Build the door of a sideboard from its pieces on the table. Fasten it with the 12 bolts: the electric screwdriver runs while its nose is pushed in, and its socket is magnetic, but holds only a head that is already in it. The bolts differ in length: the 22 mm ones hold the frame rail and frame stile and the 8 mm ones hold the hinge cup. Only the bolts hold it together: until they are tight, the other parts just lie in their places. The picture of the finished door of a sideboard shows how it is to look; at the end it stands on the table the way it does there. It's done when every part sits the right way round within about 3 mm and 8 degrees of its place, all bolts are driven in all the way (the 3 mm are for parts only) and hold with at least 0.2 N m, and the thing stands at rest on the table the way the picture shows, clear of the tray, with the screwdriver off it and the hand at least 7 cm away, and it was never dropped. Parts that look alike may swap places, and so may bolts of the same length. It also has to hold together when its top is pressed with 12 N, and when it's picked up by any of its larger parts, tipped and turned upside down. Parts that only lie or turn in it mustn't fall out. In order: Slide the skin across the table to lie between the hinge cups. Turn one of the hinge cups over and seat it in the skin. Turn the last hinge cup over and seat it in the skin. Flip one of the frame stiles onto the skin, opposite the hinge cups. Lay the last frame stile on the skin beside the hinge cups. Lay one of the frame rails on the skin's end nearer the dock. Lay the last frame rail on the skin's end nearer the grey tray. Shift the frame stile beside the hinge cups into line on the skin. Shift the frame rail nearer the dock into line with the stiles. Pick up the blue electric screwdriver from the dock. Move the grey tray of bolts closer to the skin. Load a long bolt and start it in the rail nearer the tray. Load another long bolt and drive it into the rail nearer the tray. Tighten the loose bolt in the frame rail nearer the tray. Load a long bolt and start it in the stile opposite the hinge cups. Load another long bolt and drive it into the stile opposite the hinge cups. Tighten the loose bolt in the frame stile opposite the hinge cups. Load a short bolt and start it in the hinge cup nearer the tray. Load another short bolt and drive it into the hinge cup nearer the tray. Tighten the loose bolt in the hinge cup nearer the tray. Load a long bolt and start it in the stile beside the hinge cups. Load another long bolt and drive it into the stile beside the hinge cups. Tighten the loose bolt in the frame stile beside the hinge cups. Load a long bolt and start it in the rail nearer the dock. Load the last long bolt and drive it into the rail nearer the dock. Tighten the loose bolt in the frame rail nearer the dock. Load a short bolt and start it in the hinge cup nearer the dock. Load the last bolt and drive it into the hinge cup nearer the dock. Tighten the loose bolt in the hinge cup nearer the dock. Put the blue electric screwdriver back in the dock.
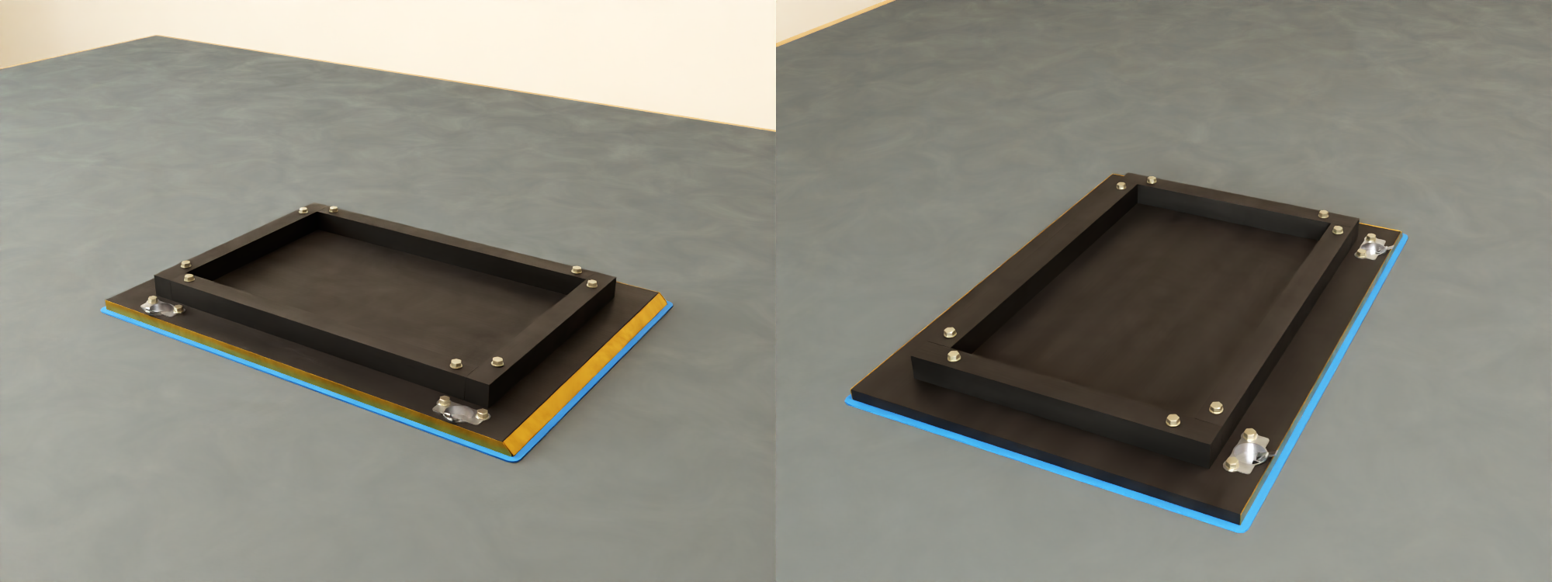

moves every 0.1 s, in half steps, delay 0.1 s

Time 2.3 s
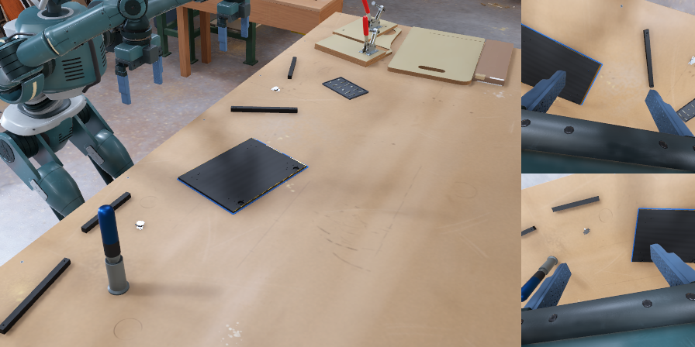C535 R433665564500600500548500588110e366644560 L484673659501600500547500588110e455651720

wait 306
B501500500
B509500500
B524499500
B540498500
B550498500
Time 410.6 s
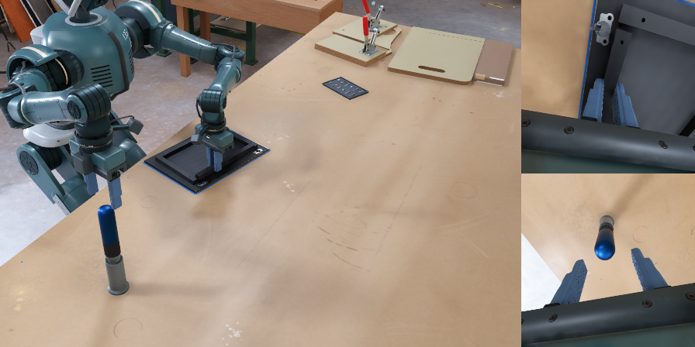C535 R426684485500600501578501438062e374658531 L472745601501600500426500567014e479694675

L500508500
L500508500
L500506500
hold
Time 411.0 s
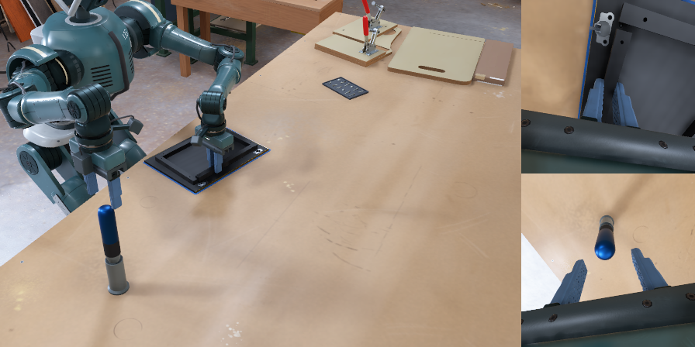C535 R426684485500600500578500438062e374657531 L472746601501600500425500567014e479694675

L500506498500502500500
L500506498500504500500
L498504498498506500500
hold
L500504498498506502500
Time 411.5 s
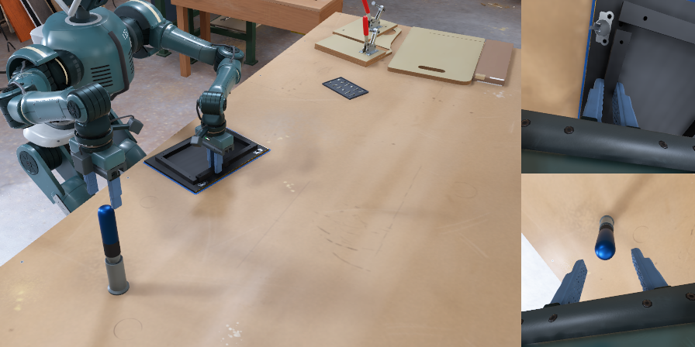C535 R426684485500600500578500438062e374658531 L472746601501600500426501567014e479694675

L500504498500506502500
hold
hold
hold
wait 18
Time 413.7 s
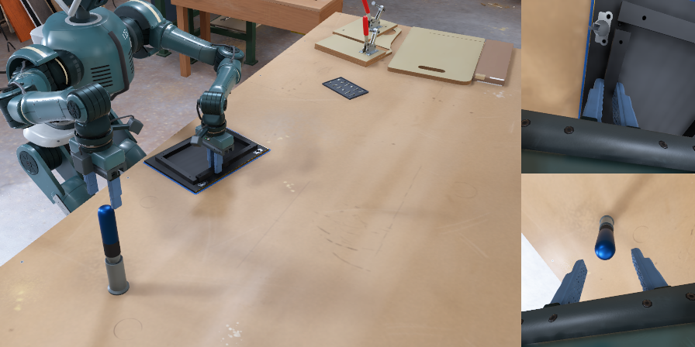C535 R426684485500600500578500438062e374658531 L472746601500600501427500568014e479694675

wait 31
L498504500
hold
hold
hold
L496504502
hold
hold
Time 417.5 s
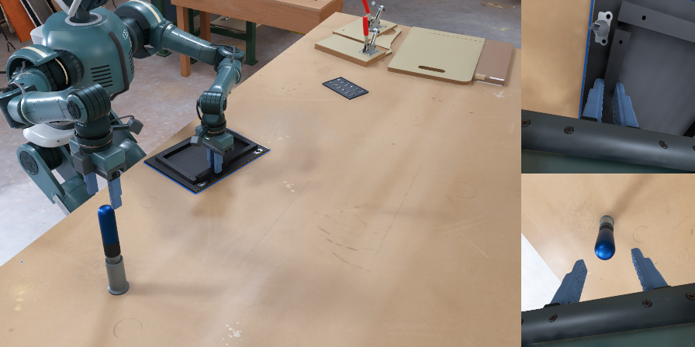C535 R426684484500600501578501438062e374658531 L472746601501600500427501568014e479694675

hold
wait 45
L496504500500504502516
hold
L500502500500502500500
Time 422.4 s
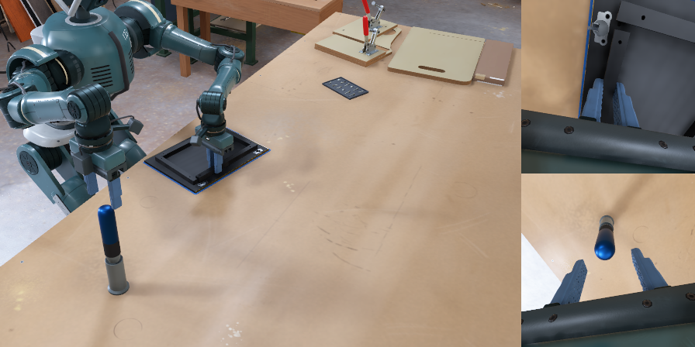C535 R426684485500600501578501438062e374658531 L471746601500600500428500569024e479695675

L502500500500500500500
L502498500500498500500
L502490500500496500500
L500480500500496500500
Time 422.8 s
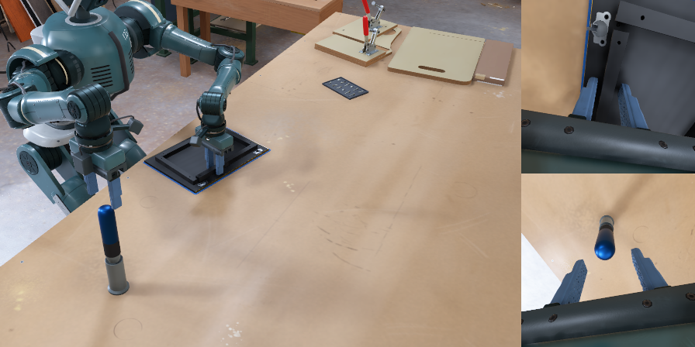C535 R426684485500600501578501438062e374658531 L471746601500600500427500568030e479694675

L498470498500492500500
L496464496500484500500
L489466495500474500500
L483474496500464500504
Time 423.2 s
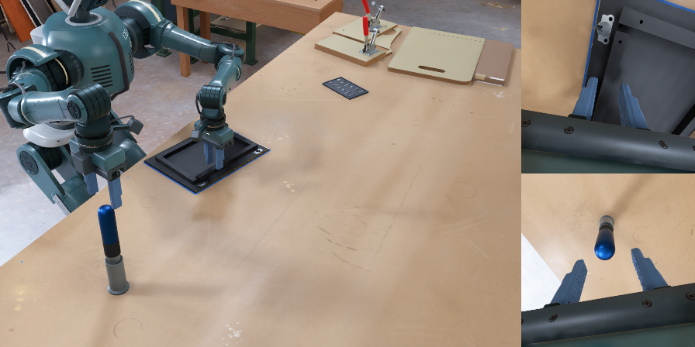C535 R426684485500600501578500438062e374657531 L471739600500600500421500561030e479691674

L477484494500452500500
L473492491500444500500
L471498491500440500500
L471500493500440500500
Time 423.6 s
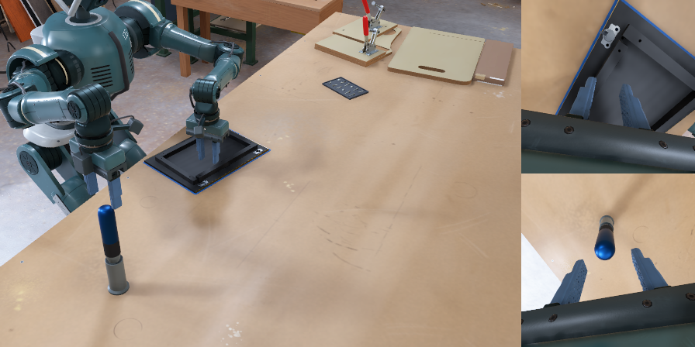C535 R426684485500600501578501438062e374658531 L466736599500600500404500529034e478691672

L471500493500440500500
L471500491500440500500
L471500491500440500500
L471500491500440500500
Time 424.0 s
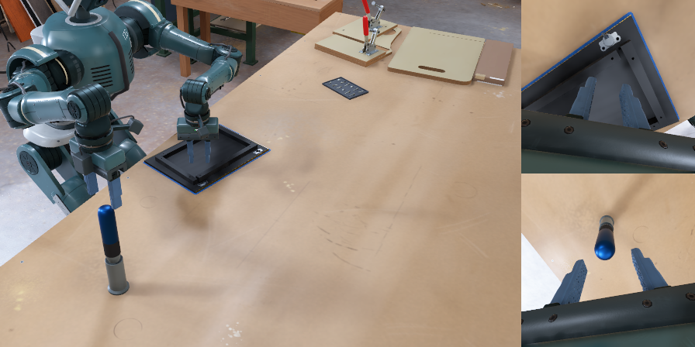C535 R426684485500600501578501438062e374658531 L459736597500600500401500484034e476693669

L471500491500440500500
L473500493500440500500e495492488
L475500492500446500500
L479498494500454500500
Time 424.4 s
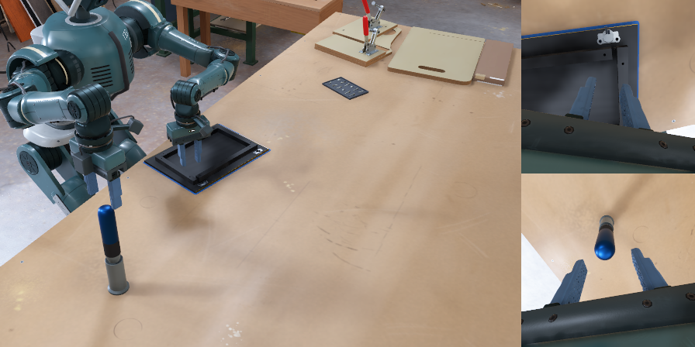C535 R426684485500600501578501438062e374657531 L453736595501600500418500443034e475692666

L483500496500466500500
L490500497500478500500
L494500499500488500500
hold
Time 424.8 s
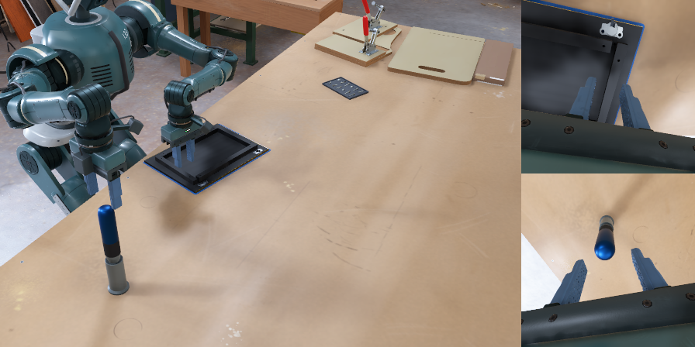C535 R426684485500600501578501438062e374657531 L450736594501600500433500426034e474693665

hold
hold
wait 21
L496504500500502500500
L494510501
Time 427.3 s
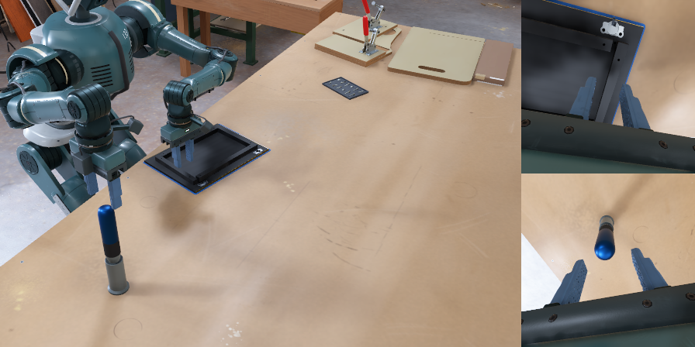C535 R426684485500600501578501438062e374657531 L450736594501600500433500426034e474693665

L490518501500504500500
L488524503500504500500
L490526503500504502500
L494526503
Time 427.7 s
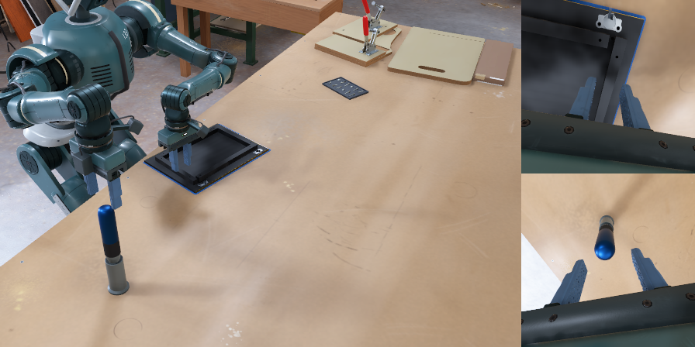C535 R426684485500600501578500438062e374657531 L448741594500600500431500428034e473696665

L498524500500502500500
L498518500
L498512500
L500506500
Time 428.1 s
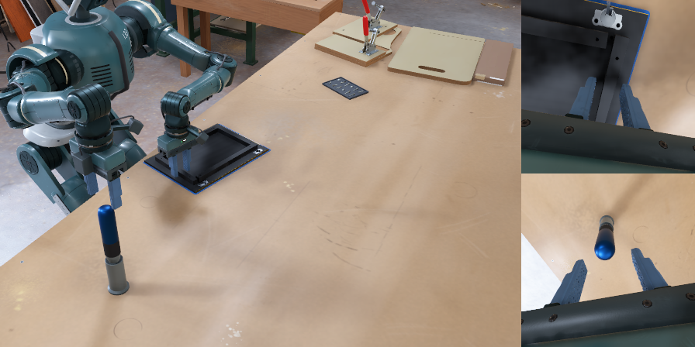C535 R426684485500600501578501438062e374657531 L447745594500600500430500428034e473697665

hold
hold
L500500500500500500466
hold
hold
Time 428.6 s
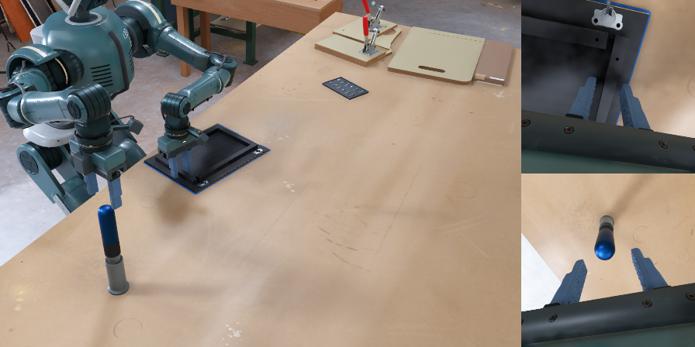C535 R426684485500600501578501438062e374657531 L447745594500600500430500428027e473698665

hold
hold
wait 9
L500498500
L500496500
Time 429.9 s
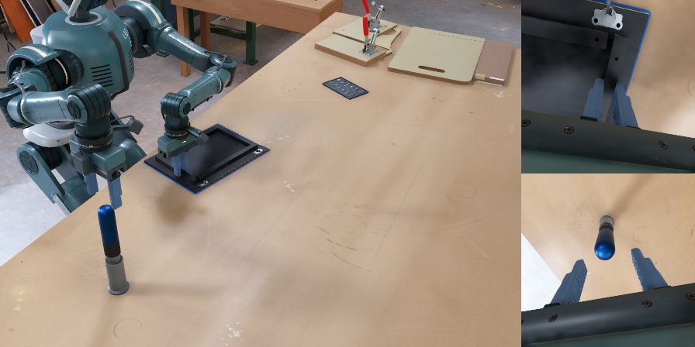C535 R426684485500600501578501438062e374657531 L447745594500600500430500428014e473698665

L500494500
L498494500
hold
hold
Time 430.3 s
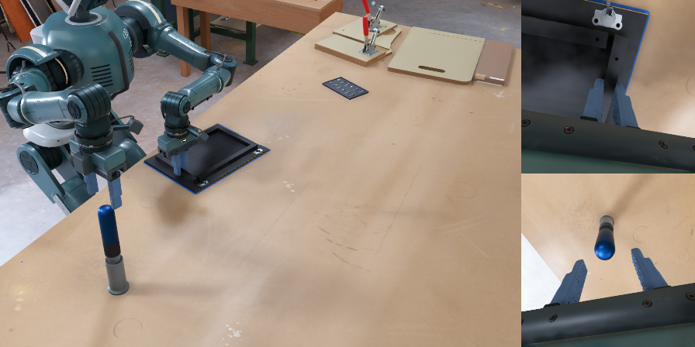C535 R426684485500600501578501438062e374657531 L447744594500600500430500428014e473697665

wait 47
L502500500500498500500
L502500502500496500500
L504500504500494500500
hold
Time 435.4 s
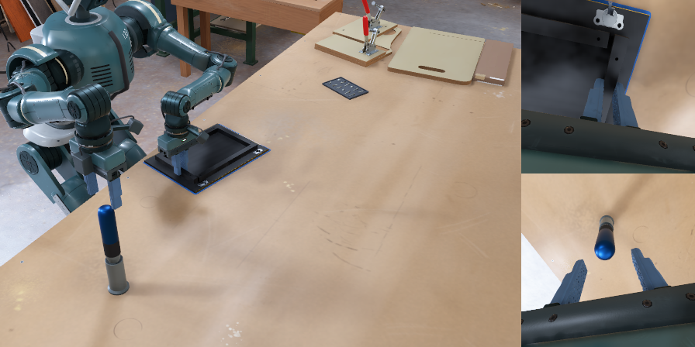C535 R426684485500600501578501438062e374657531 L448744595500600500432500427014e473697665

L502502502500496500500
L502504502
L500506500
L500506500
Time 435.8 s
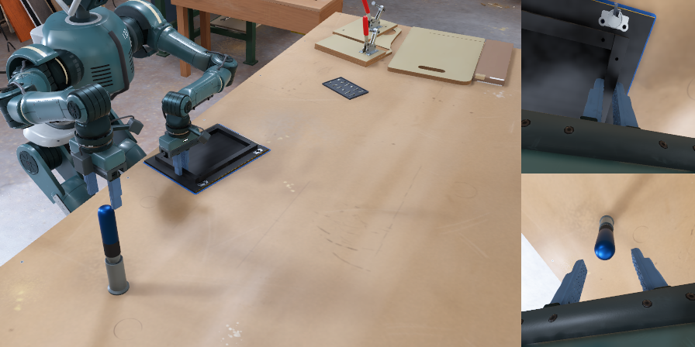C535 R426684485500600501578501438062e374657531 L448745595500600500433500425014e473698666

L500506500
hold
L500506500500498500500
hold
L500506500500494500500
hold
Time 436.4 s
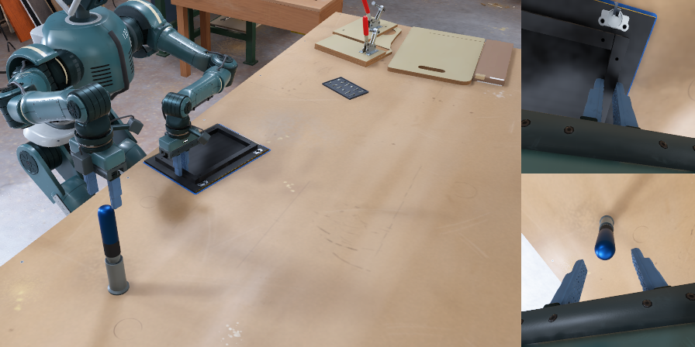C535 R426684485500600500578500438062e374657531 L448745595500600500434500425014e473698666

L500506500500494500500
L500506500500494500500
hold
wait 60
R500504500 L500506500500496500516
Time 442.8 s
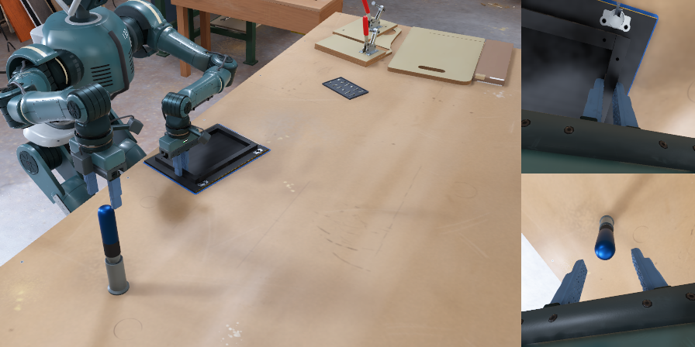C535 R426684485500600500578500438062e374657531 L448745595500600500435500424014e473698666

R498508500
R496516502
R496528502 L500498500500500500500
R496542502 L500494500500504500500
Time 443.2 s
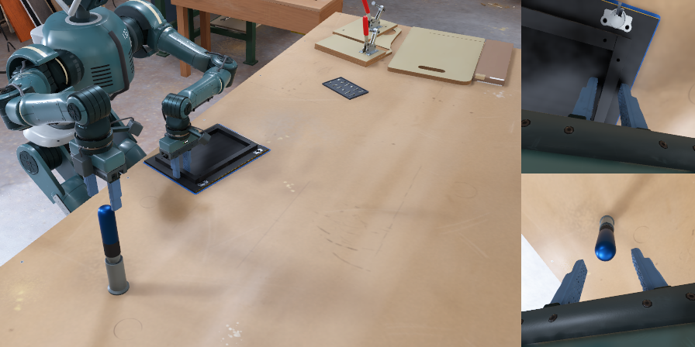C535 R425687485500600500578500438062e371660530 L448746595500600500436500423030e473698666

R496552502 L500486498
R496558500 L502474500500504500500
R498560500 L506460503
R500554500 L517450508500502500500
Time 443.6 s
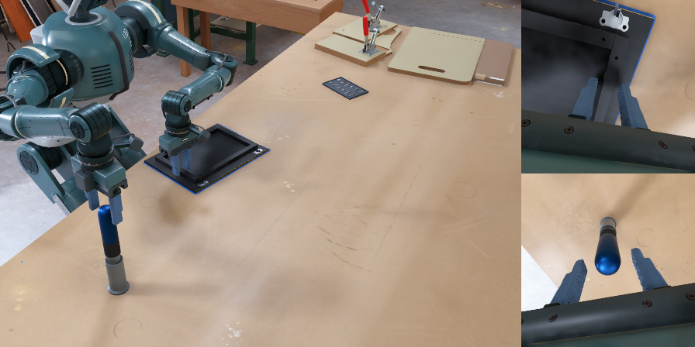C535 R425698485500600500578501438062e366666527 L448742595500600500434500425030e474695666

R502542500 L531444513
R500528500 L550444521500502500500e523446528
R500516500 L567448527
R500510502498500500460 L578452534500502500540
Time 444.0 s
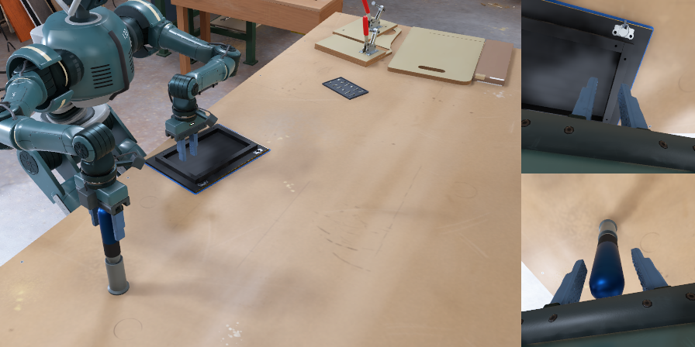C535 R425706485500600501578501438062e365668526 L457730599501600500433500426030e479686671

R500504500498500500460 L582456536500502500540e521468546
R500500500500500500460 L584454536500500500540e519450546
R500500500500500500460e500500502 L582454536500500500540
R500502500500500500460 L580458534500502500540e512466537
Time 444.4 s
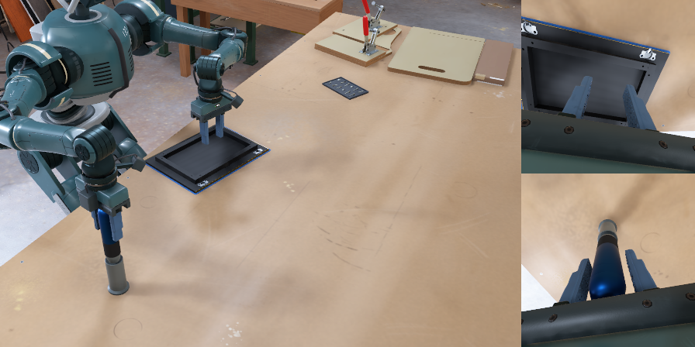C535 R425707485500600500578500438038e364667526 L474720606500600500432500426053e483678681

R500502500500500500465e502508502 L570464531500502500540
L555468523500500500540e504476520
L538482516502500500534
L523486508
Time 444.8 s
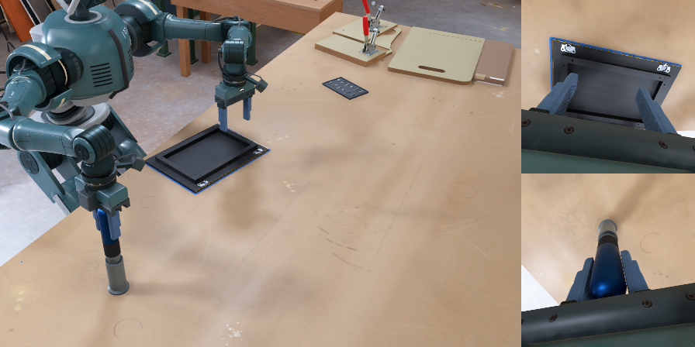C535 R425707485500600500578500438035e364668526 L488712612500600499432499427089e484673686

L509496505
hold
hold
hold
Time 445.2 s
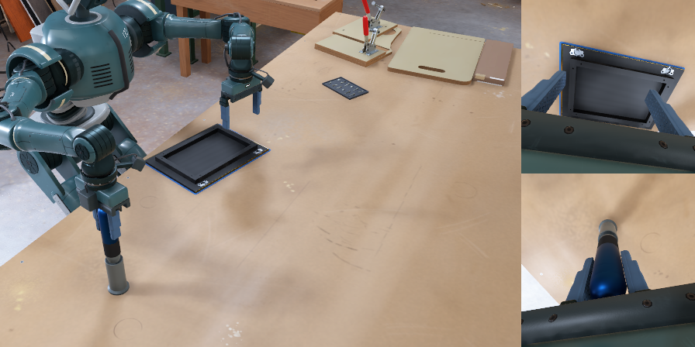C535 R425707485500600500578500438035e364668526 L490711613500600500432500427109e484673687

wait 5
R500500500
R500498500
R500490500
R500478498
R500460500
R500442502
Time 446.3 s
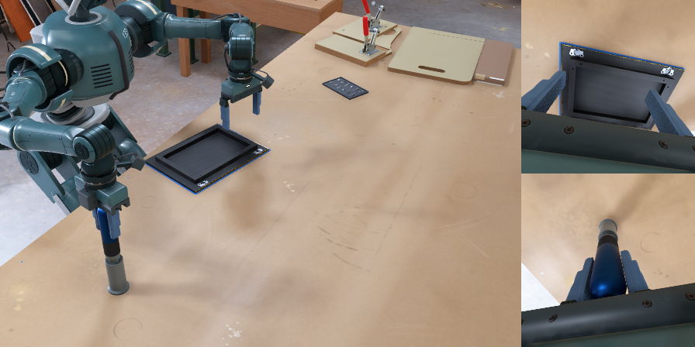C535 R425704485500600500578500438035e365667527 L490712613500600500432500427109e484673686

R502430502 L500500500
R500418500
R498414500
R498420502
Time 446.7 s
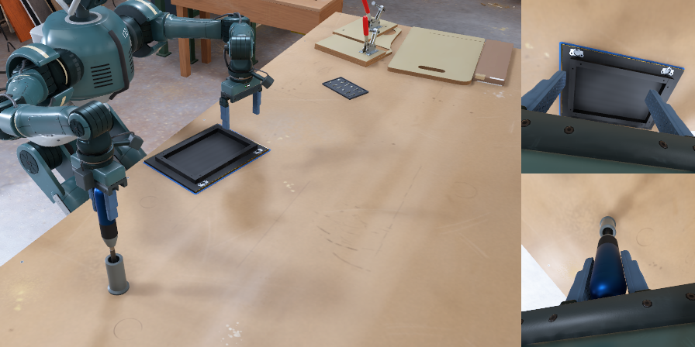C535 R425689485500600500578500438035e370659529 L490711613500600500432500427109e484673686

R500434502
R500452500
R500468500
R500484500
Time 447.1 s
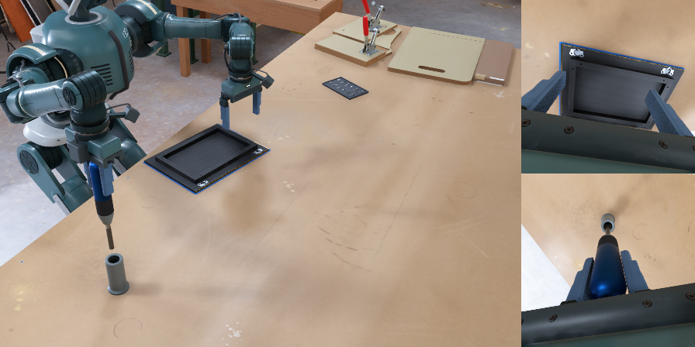C535 R425676485500600500578500438035e376653533 L490712613500600500432500427109e484673686

hold
hold
hold
hold
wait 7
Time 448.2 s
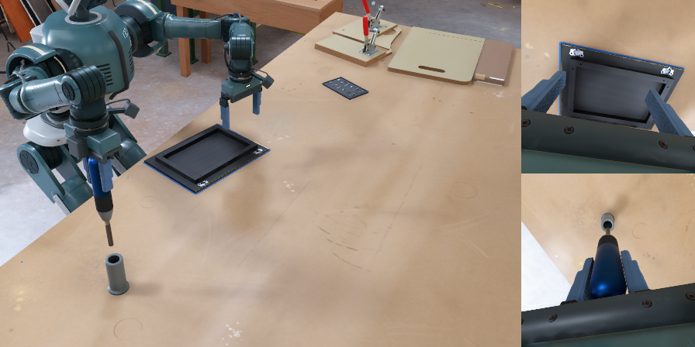C535 R425676485500600500578500438035e376653533 L490712613500600500432500427109e484673686

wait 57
B500503500
B500508500
B500513500
B500518500
B500523500
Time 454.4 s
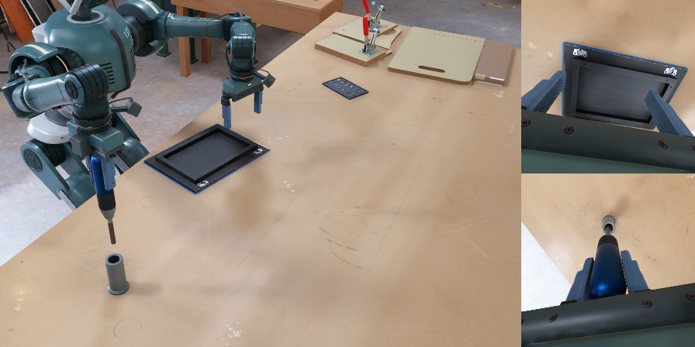C535 R427676488500600500578500438035e378653537 L492712616500600500432500427109e486673691

B500528500
B500531500
B500534500
B500536501
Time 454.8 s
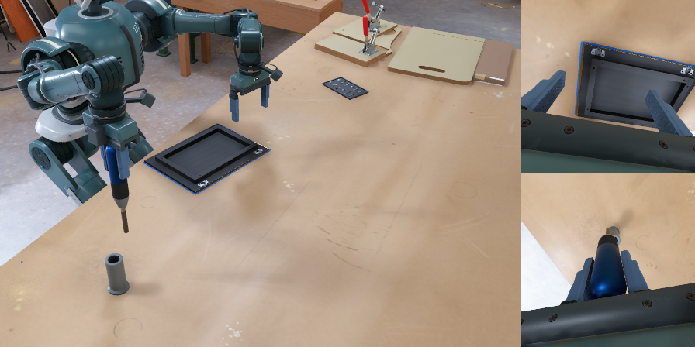C535 R432676499500600500578500438035e385653549 L498712627500600500432500427109e492673702

B500536501
B500536500
B500536500
B500534500
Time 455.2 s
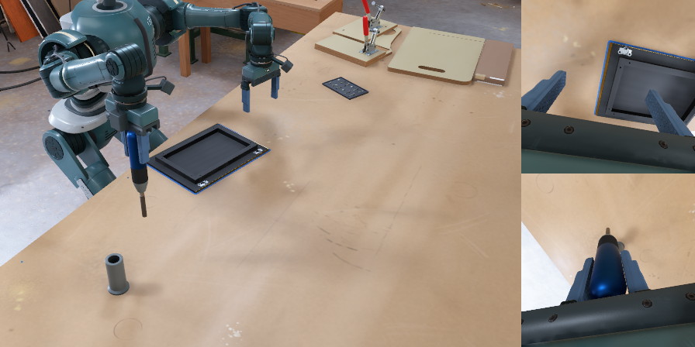C535 R440676513500600500578500438035e392653563 L505712641500600500432500427109e500673716

B500532500
B500529500
B500525500
B500520500
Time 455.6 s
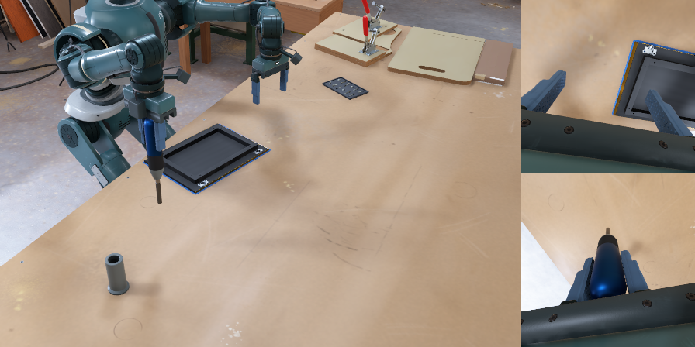C535 R447676525500600500578500438035e398653574 L512712653500600500432500427109e506673728

B500515500
B500510500
hold
hold
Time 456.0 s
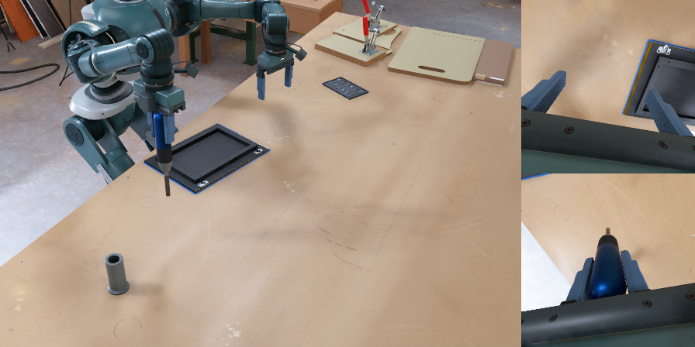C535 R449675530500600500578500438035e401653578 L514712658500600500432500427109e508673732

hold
hold
hold
hold
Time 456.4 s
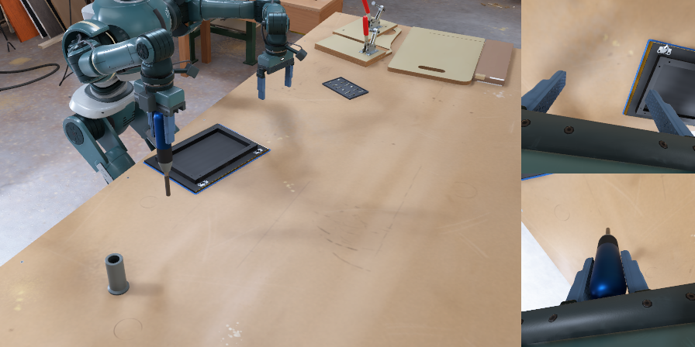C535 R449676530500600500578500438035e400653578 L514712658500600500432500427109e508673732

hold
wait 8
L505500508
L514498517e502490516
Re500500500 L525498532500502500500e505482532
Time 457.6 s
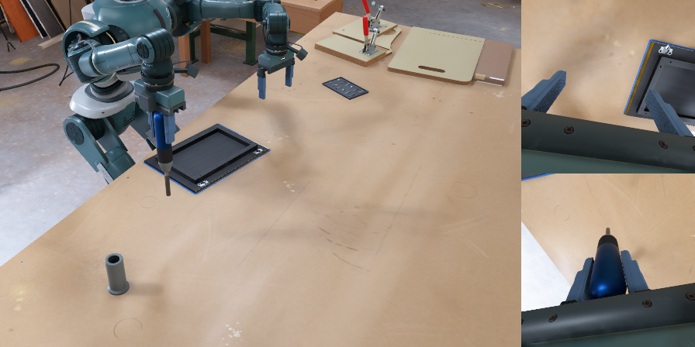C535 R449676530500600500579500438035e401653578 L516711660500600500432500427109e508672733

L537496546500504500500
L549494561500504500500
L558496572500504500500
L562494576500504500500
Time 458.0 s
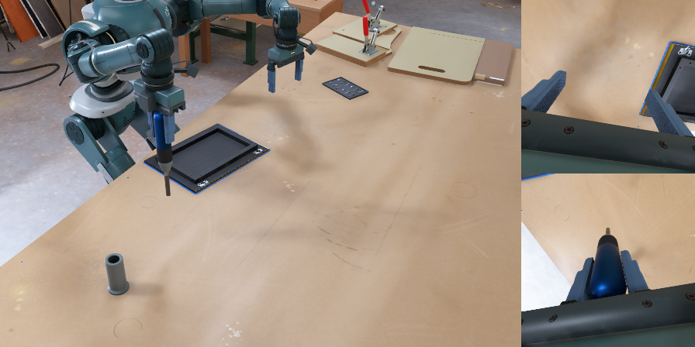C535 R449676530500600500578500438035e400653578 L526711672500600500430500429109e510671744

L562494576500504500500
L562498576500504500500
L562504576500504500500
L560512576500504500500
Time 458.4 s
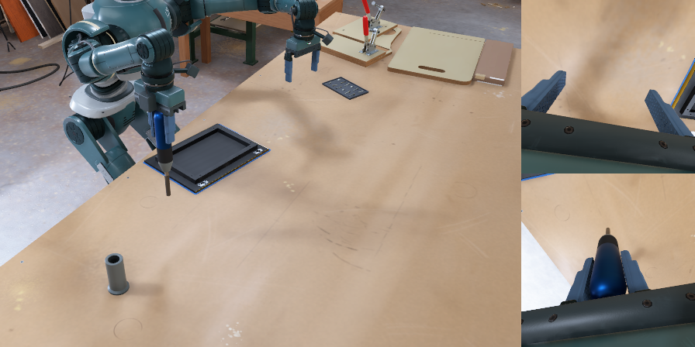C535 R449676530500600500578500438035e400653578 L539710689500600500427500431109e509672756

L560516576500504500500
L560518576502504500500
L560520576502504500500
L560524574500506500500
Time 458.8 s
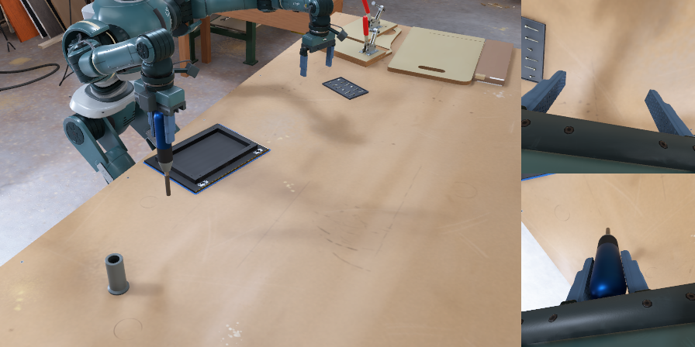C535 R449676530500600500578500438035e400653578 L552714705500600500425500434109e508674764

L560528574
L560532574500504498500
L558534574500504498500
L558538574500504500500
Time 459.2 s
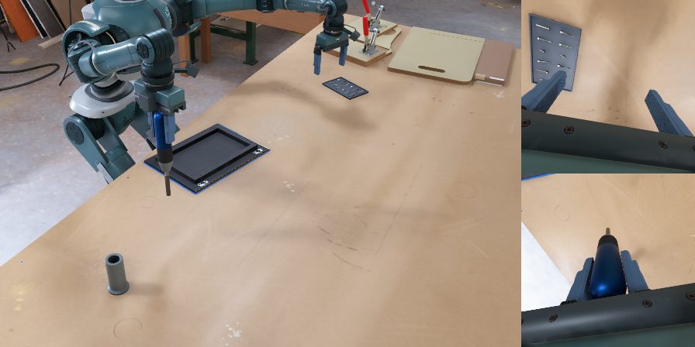C535 R449676530500600500578500438035e400653578 L565721721500600500423500436109e508676768

L557538571500504500500
L553536563502504498500
L546532556502504498500
L534524541
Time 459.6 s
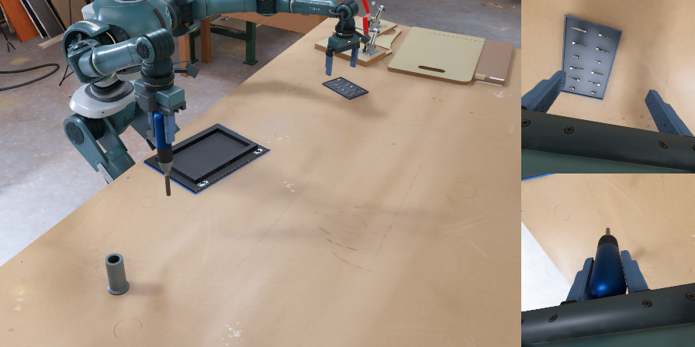C535 R449676530500600500578500438035e400653578 L576729735500600501421500439109e508678765

L523518526
L512510515
hold
L502500502
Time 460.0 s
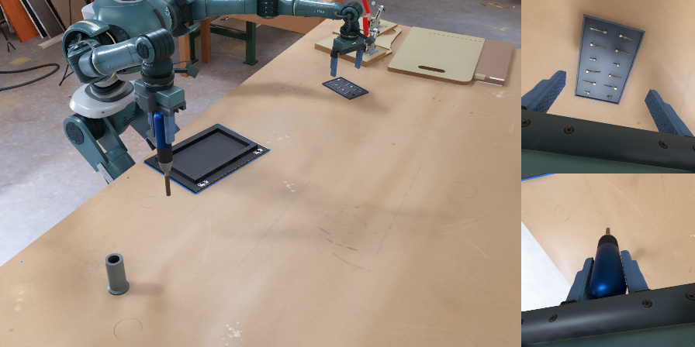C535 R449676530500600500578500438035e400653578 L579731739500600501421500439109e509679763

hold
hold
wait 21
L500504500
L500512500
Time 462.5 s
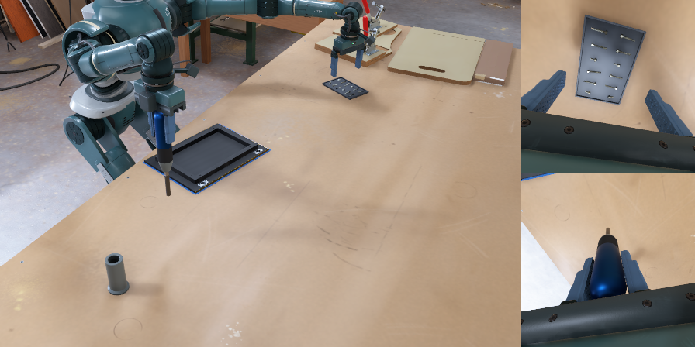C535 R449676530500600500578500438035e400653578 L580731739500600501421501439109e509679763

L502524502500502500500
L504532504
L504540504
L502546502
